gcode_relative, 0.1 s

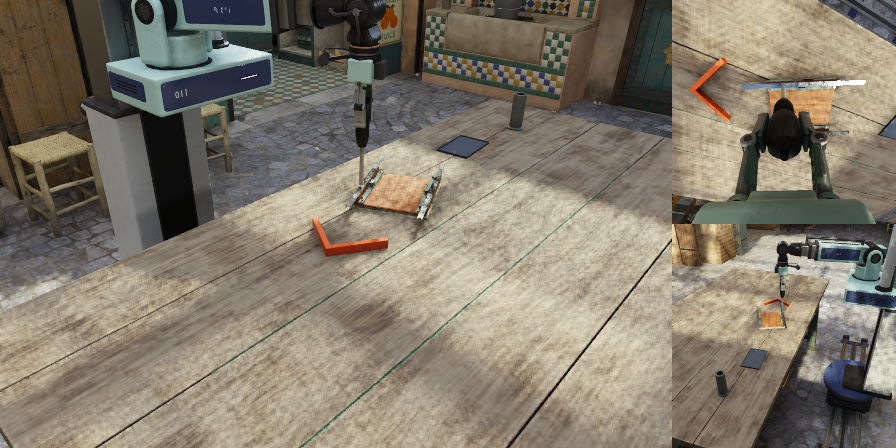R 526 150 208, -1 1 -100, -41 91 1, 37. Base. Camera 1292 -750 610, -60 63 -50, 73 68 0

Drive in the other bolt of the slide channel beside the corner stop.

G91 G1 X0.4 Y-0.7 Z-0.5 A0.0 B0.0 C0.0 S0.0
